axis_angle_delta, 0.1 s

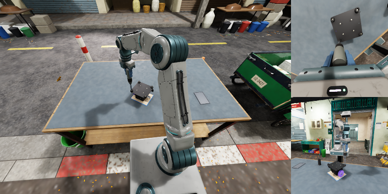R 592 208 296, 0 0 -100, -74 -67 0, 36. Base. Camera -1 143 758, 62 -6 -78, -10 -99 0

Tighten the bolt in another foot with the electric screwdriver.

position: 0.0 -0.1 -0.1; gripper: 2.6
base: 0.0 0.0 0.0
